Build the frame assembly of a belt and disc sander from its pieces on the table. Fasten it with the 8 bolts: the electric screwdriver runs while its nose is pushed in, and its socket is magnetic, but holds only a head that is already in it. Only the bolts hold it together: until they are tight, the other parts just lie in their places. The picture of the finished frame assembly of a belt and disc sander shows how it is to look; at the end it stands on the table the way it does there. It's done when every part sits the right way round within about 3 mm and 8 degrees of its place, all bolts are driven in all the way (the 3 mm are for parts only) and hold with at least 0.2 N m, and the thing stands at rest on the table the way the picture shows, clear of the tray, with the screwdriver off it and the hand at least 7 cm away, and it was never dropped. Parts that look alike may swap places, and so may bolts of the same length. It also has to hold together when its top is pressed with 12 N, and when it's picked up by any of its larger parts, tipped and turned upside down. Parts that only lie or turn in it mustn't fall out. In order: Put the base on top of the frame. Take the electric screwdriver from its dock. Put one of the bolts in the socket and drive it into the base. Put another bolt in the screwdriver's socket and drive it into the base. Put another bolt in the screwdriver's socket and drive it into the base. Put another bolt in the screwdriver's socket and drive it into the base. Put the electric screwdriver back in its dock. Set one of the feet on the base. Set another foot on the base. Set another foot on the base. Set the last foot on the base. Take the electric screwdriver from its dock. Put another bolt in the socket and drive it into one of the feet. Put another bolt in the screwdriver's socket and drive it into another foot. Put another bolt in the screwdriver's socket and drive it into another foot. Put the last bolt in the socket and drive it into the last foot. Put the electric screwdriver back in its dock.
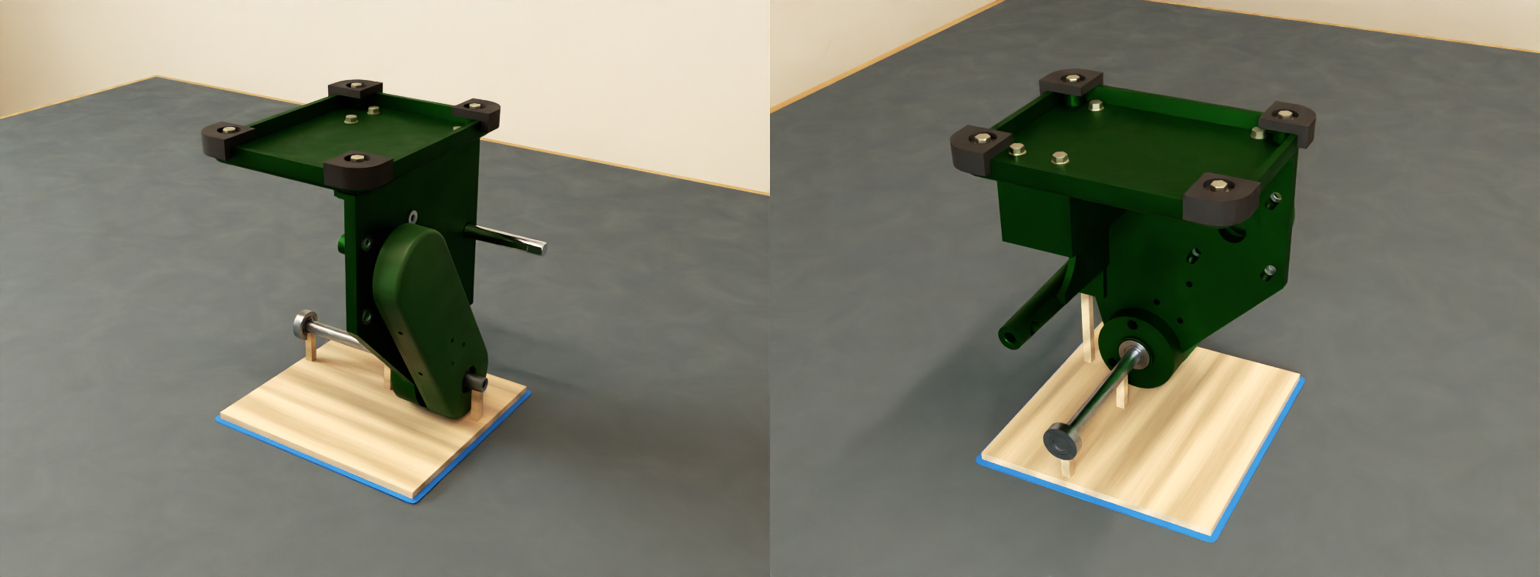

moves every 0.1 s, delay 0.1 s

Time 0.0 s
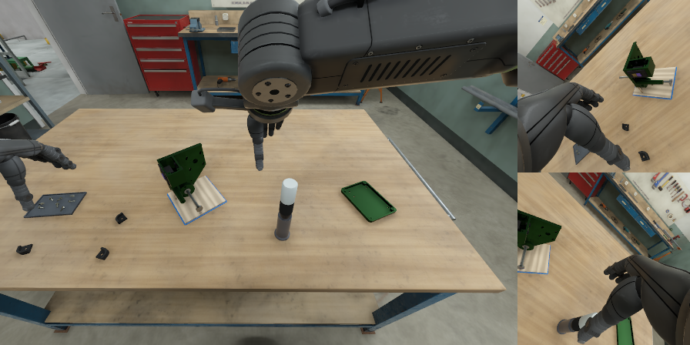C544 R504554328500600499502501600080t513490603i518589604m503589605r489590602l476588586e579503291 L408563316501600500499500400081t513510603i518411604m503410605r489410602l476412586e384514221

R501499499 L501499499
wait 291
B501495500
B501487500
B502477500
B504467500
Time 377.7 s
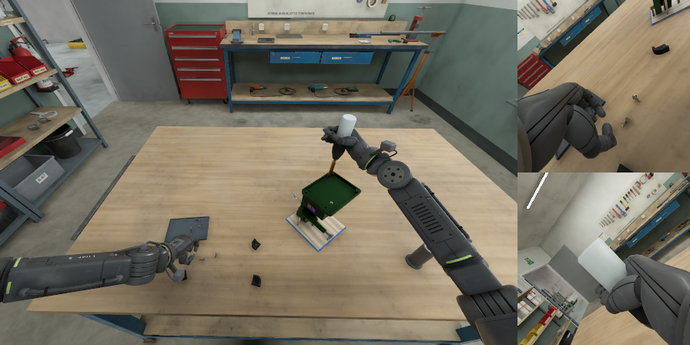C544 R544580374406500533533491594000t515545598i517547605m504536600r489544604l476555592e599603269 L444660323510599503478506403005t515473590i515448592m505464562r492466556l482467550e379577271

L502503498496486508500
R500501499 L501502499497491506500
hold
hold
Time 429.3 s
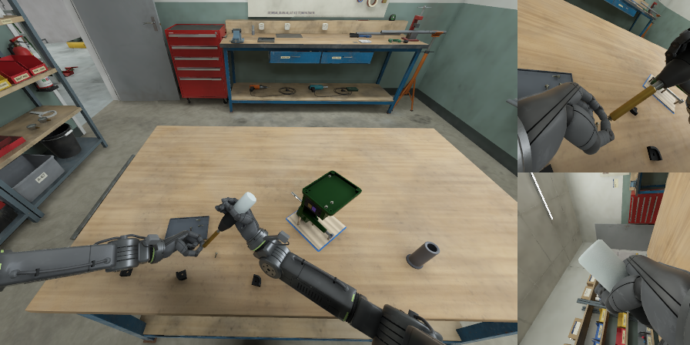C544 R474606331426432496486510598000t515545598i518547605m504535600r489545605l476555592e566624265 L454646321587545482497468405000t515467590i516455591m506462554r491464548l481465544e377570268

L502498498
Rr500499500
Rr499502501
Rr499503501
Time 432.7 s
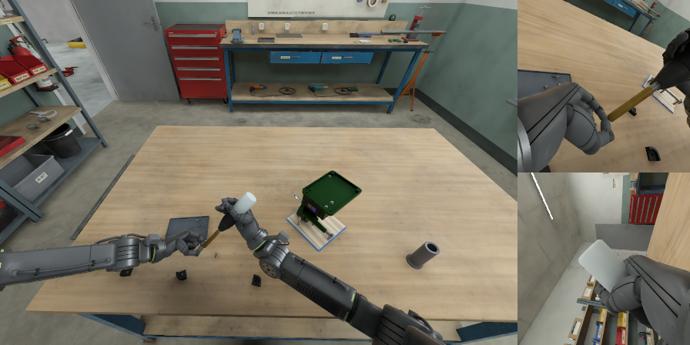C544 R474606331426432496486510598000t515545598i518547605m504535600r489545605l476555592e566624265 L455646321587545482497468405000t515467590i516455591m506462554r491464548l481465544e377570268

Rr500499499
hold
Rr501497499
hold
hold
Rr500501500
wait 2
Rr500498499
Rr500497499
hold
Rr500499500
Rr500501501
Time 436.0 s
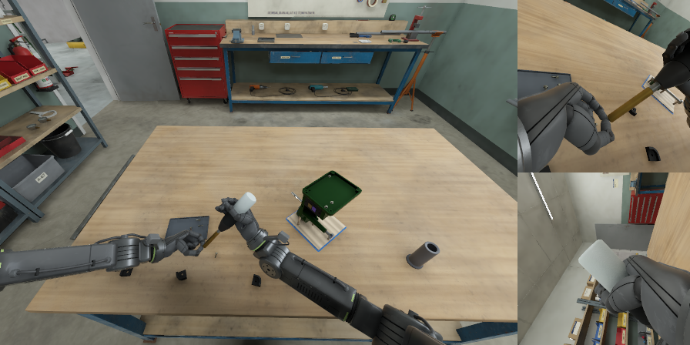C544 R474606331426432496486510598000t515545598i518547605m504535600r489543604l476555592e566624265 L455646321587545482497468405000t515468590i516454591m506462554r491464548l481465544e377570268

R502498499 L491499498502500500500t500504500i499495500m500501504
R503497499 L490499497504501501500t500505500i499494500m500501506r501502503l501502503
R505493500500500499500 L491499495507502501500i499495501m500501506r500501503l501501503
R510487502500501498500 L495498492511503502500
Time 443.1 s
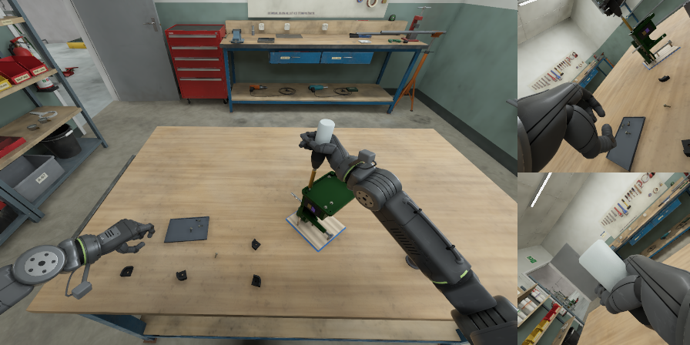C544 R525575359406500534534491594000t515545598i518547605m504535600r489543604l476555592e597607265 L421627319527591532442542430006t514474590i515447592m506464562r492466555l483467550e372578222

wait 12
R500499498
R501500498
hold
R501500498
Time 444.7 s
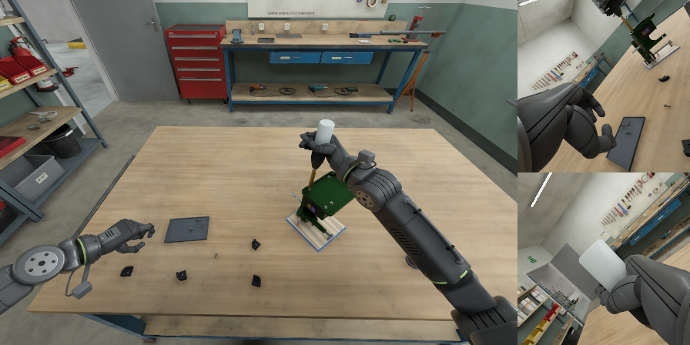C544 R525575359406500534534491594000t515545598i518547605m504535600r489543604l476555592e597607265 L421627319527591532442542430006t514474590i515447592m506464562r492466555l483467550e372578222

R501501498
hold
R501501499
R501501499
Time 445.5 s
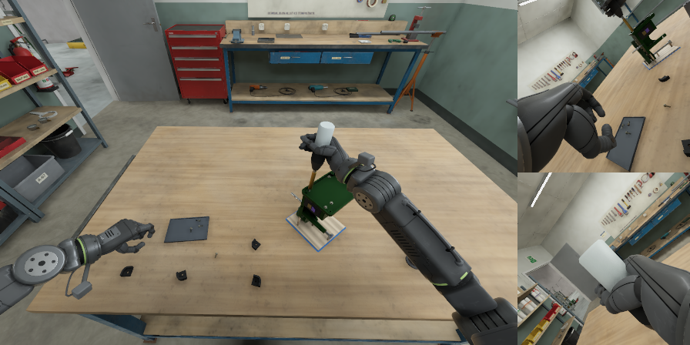C544 R525577359406500534534491594000t515545598i518547605m504535600r489543604l476555592e597607264 L421627319527591532442542430006t514474590i515447592m506464562r492466555l483467550e372578222

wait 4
R500499499
R499499500
R498500500
R498501500
R498502499
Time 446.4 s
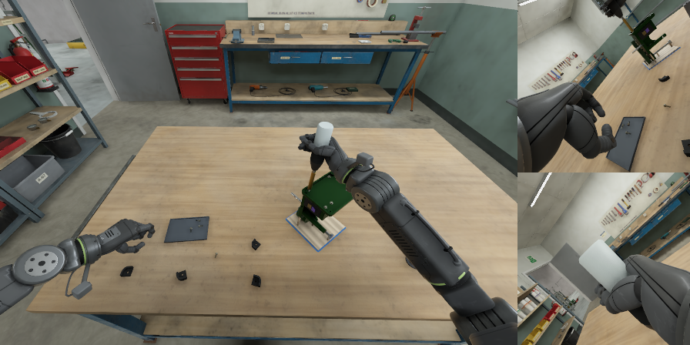C544 R524577359406500534534491594000t515545598i518547605m504535600r489543604l476555592e596608265 L421627319527591532442542430006t514474590i515447592m506464562r492466555l483467550e372578222

R499502499
hold
R500501498
hold
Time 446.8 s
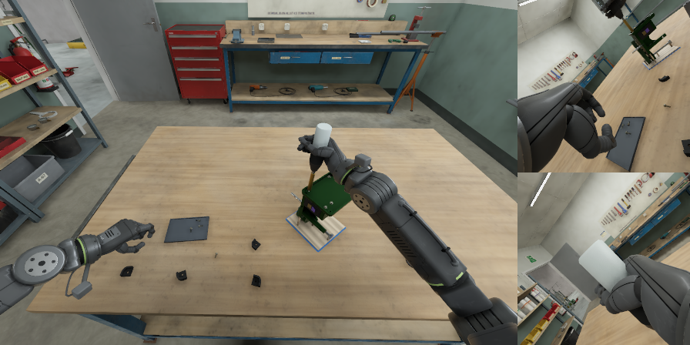C544 R524578359406500534534491594000t515545598i518547605m504535600r489543604l476555592e596608265 L421627319527591532442542430006t514474590i515447592m506464562r492466555l483467550e372578222

hold
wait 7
R501501499
R501502499
R502502499
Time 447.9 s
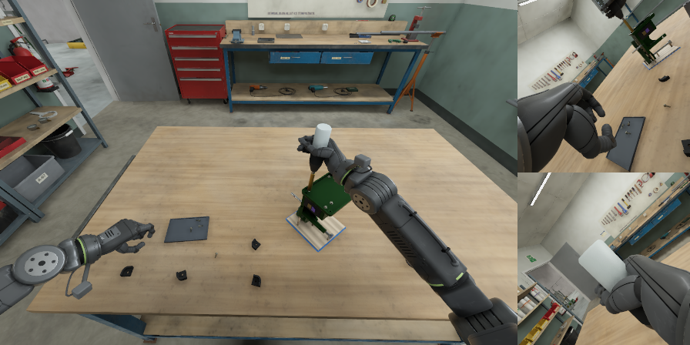C544 R524578359406500534533491594000t515545598i518547605m504535600r489543604l476555592e596608265 L421627319527591532442542430006t514474590i515447592m506464562r492466555l483467550e372578222

R503502498
R503502498
R503502498
hold
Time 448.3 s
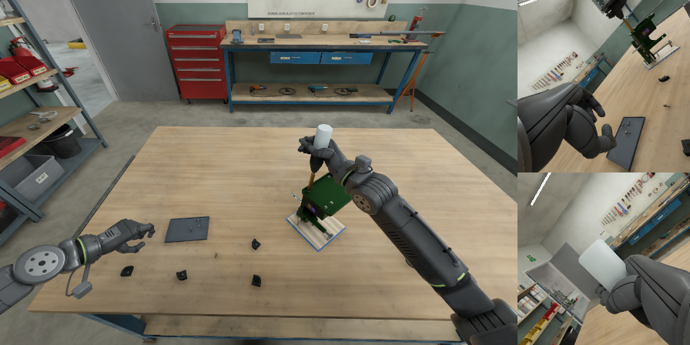C544 R524579359406501534533491594000t515545598i518547605m504535600r489543604l476555592e597608264 L421627319527591532442542430006t514474590i515447592m506464562r492466555l483467550e372578223

R502502499
hold
hold
R501503499
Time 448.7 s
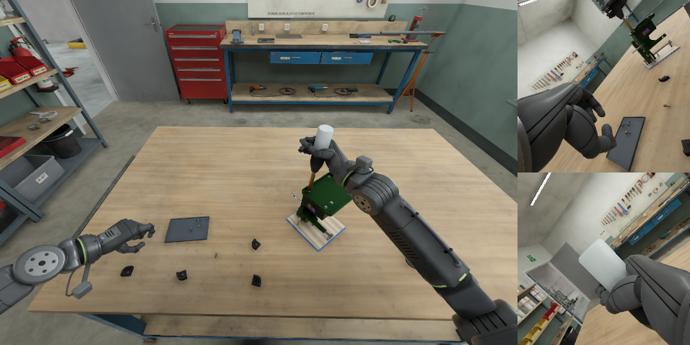C544 R525579359406500534533491594000t515545598i518547605m504535600r489543604l476555592e597608264 L421627319527591532442542431006t514474590i515447592m506464562r492466555l483467550e372578223

hold
hold
hold
hold
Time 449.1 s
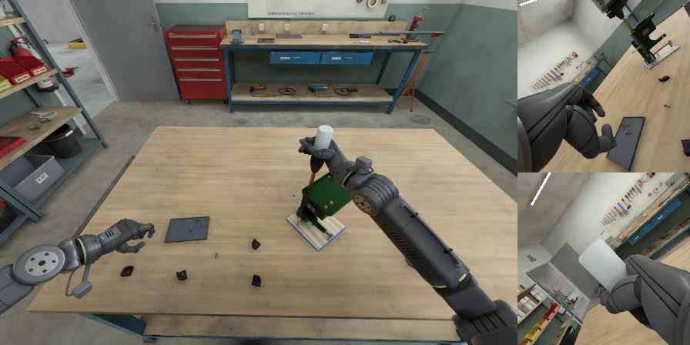C544 R525579359406500534533491594000t515545598i518547605m504535600r489543604l476555592e597608264 L421627319527591532442542431006t514474590i515447592m506464562r492466555l483467550e372578223

hold
R501503499
hold
hold
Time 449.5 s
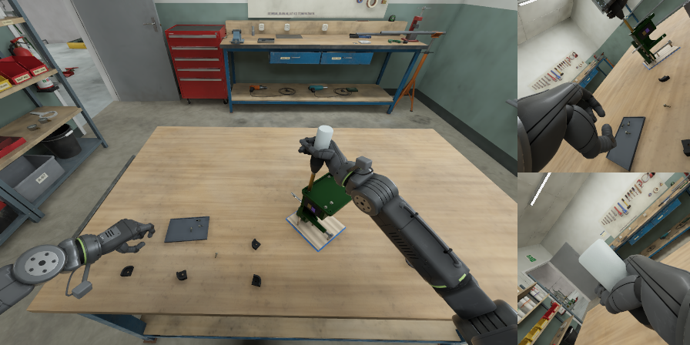C544 R525579359406500534533491594000t515545598i518547605m504535600r489543604l476555592e597608264 L421627319527591532442542431006t514474590i515447592m506464562r492466555l483467550e372578223

hold
hold
hold
R502503499
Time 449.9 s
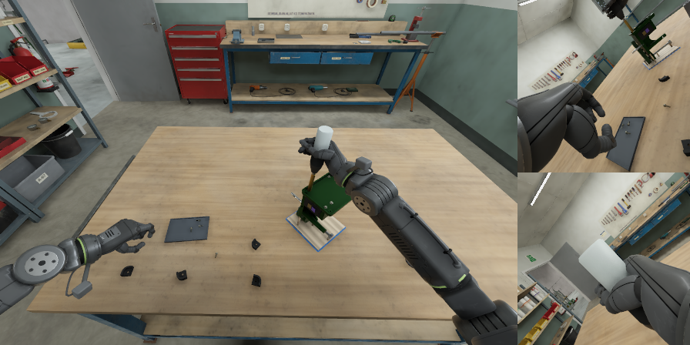C544 R525580359406500534533491594000t515545598i518547605m504535600r489543604l476555592e597608264 L421627319527591532442542431006t514474590i515447592m506464562r492466555l483467550e372578223

hold
hold
hold
hold
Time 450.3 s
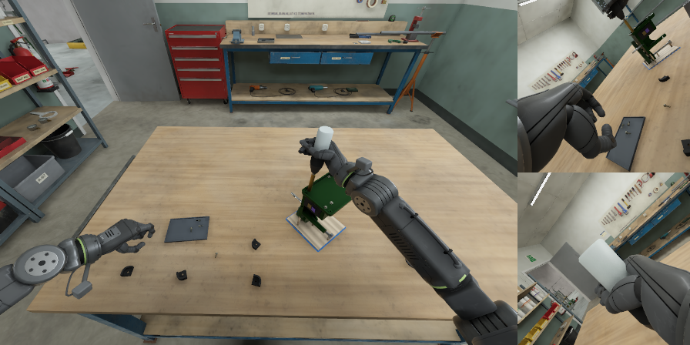C544 R525580359406500534533491594000t515545598i518547605m504535600r489543604l476555592e597608264 L421627319527591532442542431006t514474590i515447592m506464562r492466555l483467550e372578223

hold
R501503499
hold
hold
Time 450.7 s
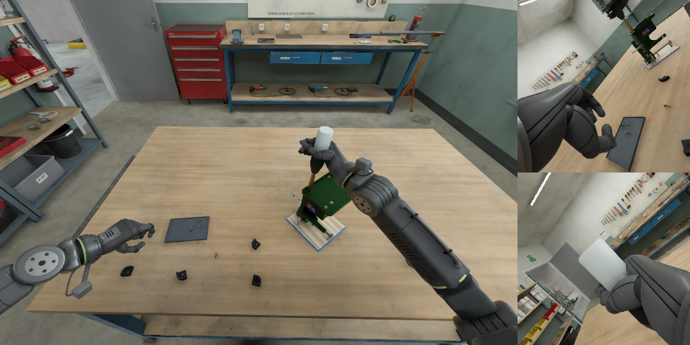C544 R525580359406500534533491594000t515545598i518547605m504535600r489543604l476555592e597608264 L421627319527591532442542431006t514474590i515447592m506464562r492466555l483467550e372578223

hold
hold
hold
hold
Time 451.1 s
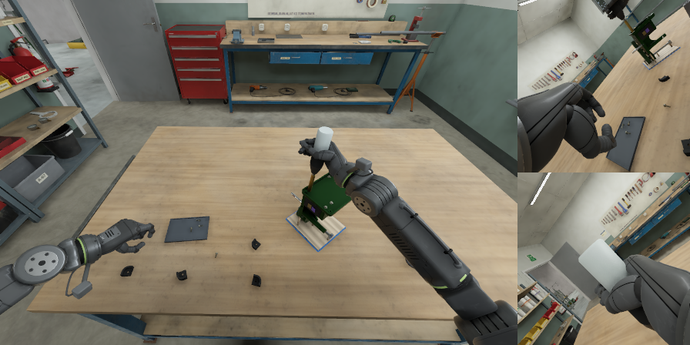C544 R525580359406501533533491594000t515545598i518547605m504535600r489543604l476555592e597608264 L421627319527591532442542431006t514474590i515447592m506464562r492466555l483467550e372578223

hold
hold
Re469529494
hold
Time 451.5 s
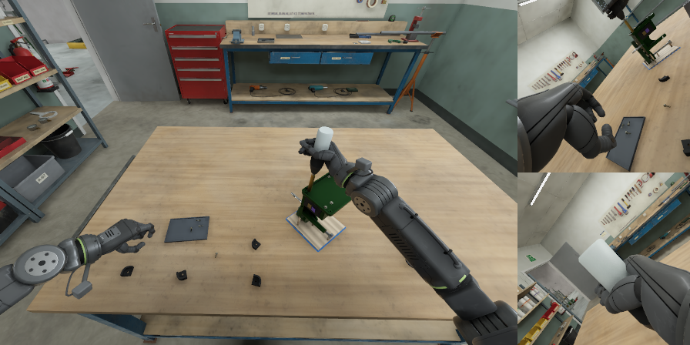C544 R525580359406501534534491594000t515545598i518547605m504535600r489543604l476555592e595610263 L421627319527591532442542431006t514474590i515447592m506464562r492466555l483467550e372578223

hold
hold
hold
hold
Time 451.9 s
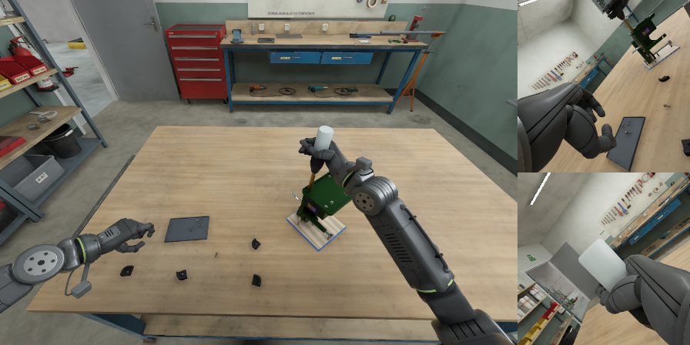C544 R525580359406501533533491594000t515545598i518547605m504535600r489543604l476555592e590614262 L421627319527591532442542431006t514474590i515447592m506464562r492466555l483467550e372577223

hold
hold
hold
hold
hold
hold
hold
hold
hold
hold
hold
hold
hold
hold
hold
Rl500498500
hold
hold
Rl501498499
hold
hold
Rl501500500
Rl501501500
hold
Rl500501500
hold
hold
hold
hold
hold
hold
hold
hold
hold
hold
hold
hold
hold
hold
Rl501500500
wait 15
Rl500501500
hold
hold
hold
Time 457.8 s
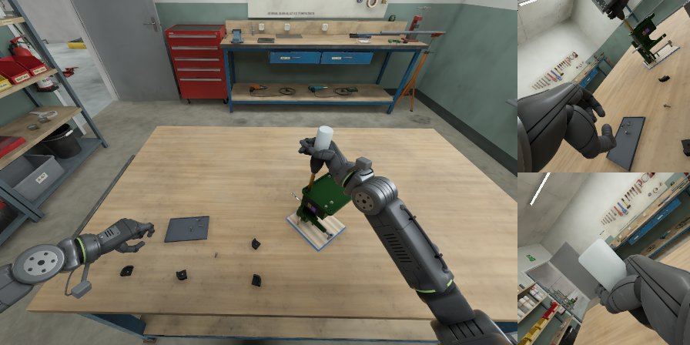C544 R525580359406501534533491594000t515545598i518547605m504535600r489543604l476556592e589614262 L421627319527591532442542431006t514474590i515447592m506464562r492466555l483467550e372577223

hold
hold
hold
hold
hold
hold
hold
hold
hold
hold
Rt507529476
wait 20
Rt508529475
hold
hold
hold
hold
hold
hold
hold
hold
hold
hold
hold
hold
hold
hold
hold
Rl501500500
hold
hold
hold
hold
hold
hold
hold
hold
hold
hold
hold
hold
hold
hold
Rl499500500
hold
hold
Rl501499500
hold
hold
hold
hold
hold
hold
hold
hold
hold
Rr500501500
hold
Rr501500500
Rr501498500
hold
hold
Rr499501500
hold
hold
Rr500499500
hold
hold
Rr500501500
hold
hold
Rr501498499
Ri498470482r501497499
hold
Rr500499500
Rr500500501
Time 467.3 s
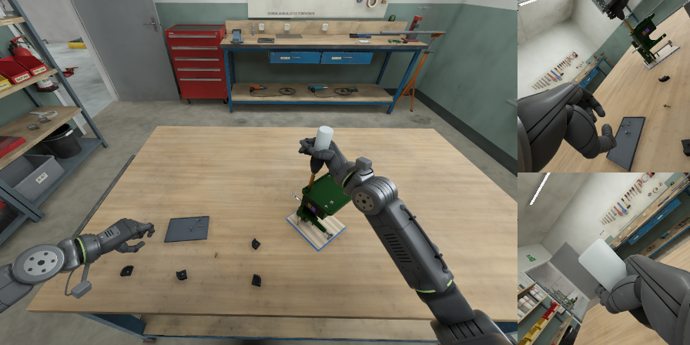C544 R525580359406501534533491594000t515545598i518547605m504535600r488544604l476556592e589614262 L421627319527591532442542431006t514474590i515447592m506464562r492466555l483467550e372577223

Rr499501501
hold
Rr499502500
hold
Rr500501500
Rr501497499
Rr501496499
Rr501497499
Rr500501500
Rr500502501
Rr500501501
Rr500498500
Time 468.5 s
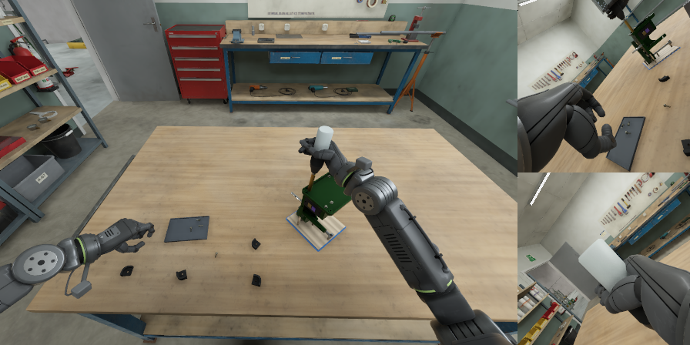C544 R525580359406501534533491594000t515545598i518547605m504535600r489543604l476556592e589614262 L421627319527591532442542431006t514474590i515447592m506464562r492466555l483467550e372577223

Rr500498499
Rr500500499
Rr500502500
Rr500499500
hold
Rr500496499
Rr500499500
Rr500502501
Rr500503501
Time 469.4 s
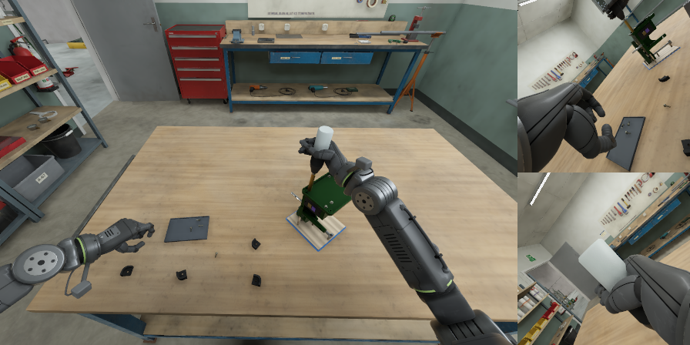C544 R525580359406501534533491594000t515545598i518547605m504535600r489543604l476556592e589614262 L421627319527591532442542431006t514474590i515447592m506464562r492466555l483467550e372577223

hold
Rr500499499
Rr501497499
Rr501496499
hold
Rr499500500
Rr499503501
hold
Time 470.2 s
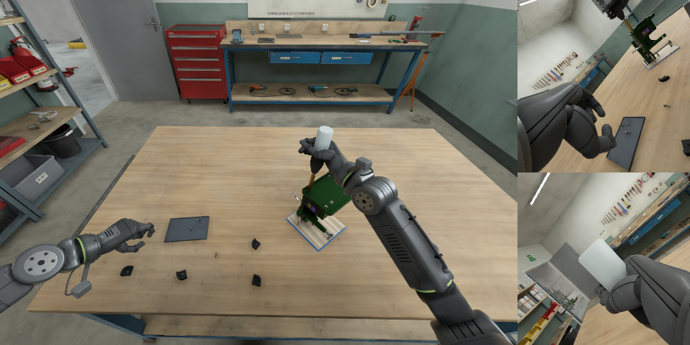C544 R525580359406501534533491594000t515545598i518547605m504535600r489543604l476556592e589614262 L421627319527591532442542431006t514474590i515447592m506464562r492466555l483467550e372577223

Rr500501500
Rr501498499l500501500
Rr501497499
Rr501497499
hold
Rr499500500
hold
hold
Rr500501500
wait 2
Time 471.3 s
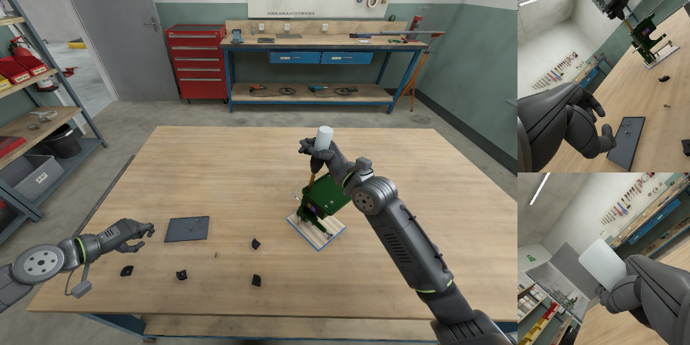C544 R525580359406501534533491594000t515545598i518547605m504535600r489544604l476557592e589614262 L421627319527591532442542431006t514474590i515447592m506464562r492466555l483467550e372577223

Rr501498499
Rr501497499
hold
Rr500500501
hold
hold
Rr499501500
hold
hold
Rr500499500
Rr501498499
hold
Rr501500500
Rr500499500
hold
hold
Rr500501500
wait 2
Rr500498499
Rr500497499
Rl501500500
Rr500499500
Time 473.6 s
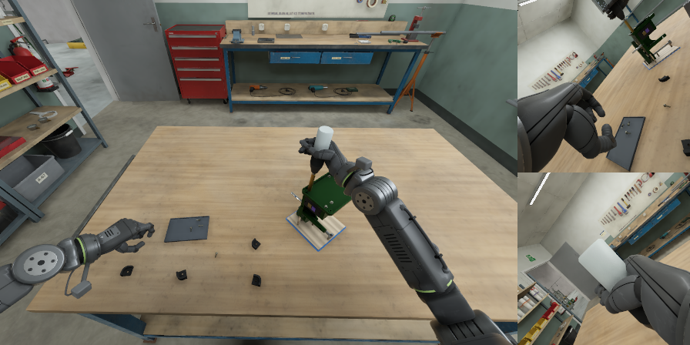C544 R525580359406501534533491594000t515545598i518547605m504535600r489543604l477557592e589614262 L421627319527591532442542431006t514474590i515447592m506464562r492466555l483467550e372577223

Rr500502501
hold
hold
Rr500499500
hold
hold
Rr500501500
Rl499500500
hold
Rr500498499
Rr500497499l501499500
hold
Rr500499500
Rr500501501
Rr500502501
hold
hold
Rr500499499
hold
Rr500498499
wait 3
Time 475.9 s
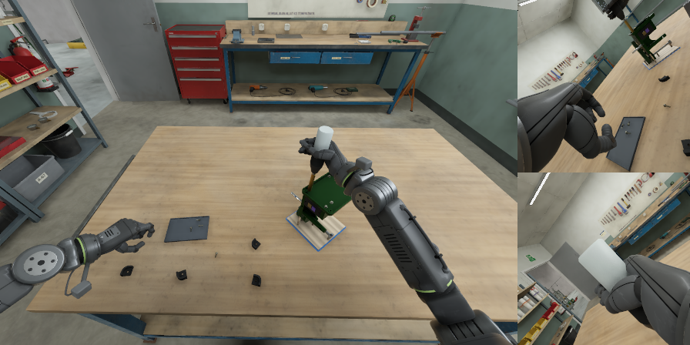C544 R525580359406501534533491594000t515545598i518547605m504535600r489543604l476557592e589614262 L421627319527591532442542431006t514474590i515447592m506464562r492466555l483467550e372577223

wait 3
R501499500
R501495499
R501489499
R502482499
R502474499
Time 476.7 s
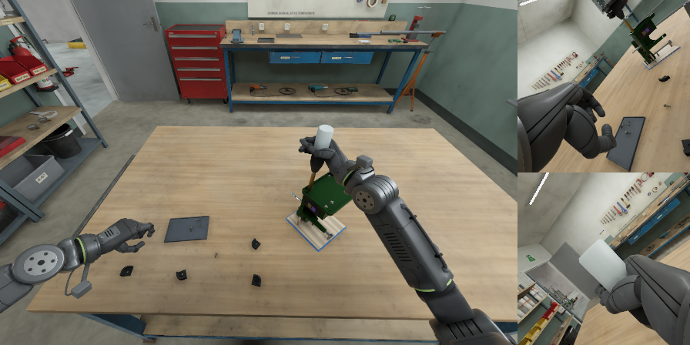C544 R525577359406500534534492594000t515545598i518547605m504535600r489543604l476557592e589614263 L421627319527591532442542430006t514474590i515447592m506464562r492466555l483467550e372577222

R501472498
R500478498
R500487498
hold
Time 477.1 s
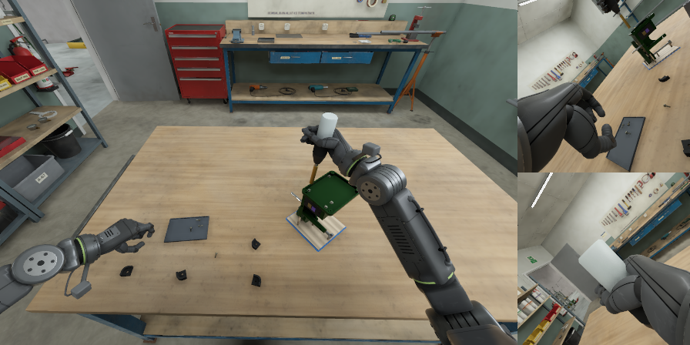C544 R525570359406500534534491594000t515545598i518547605m504535600r489543604l476557592e588613266 L421627319527591532442542430006t514474590i515447592m506464562r492466555l483467550e372577222

hold
hold
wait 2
B500495500
B500484500
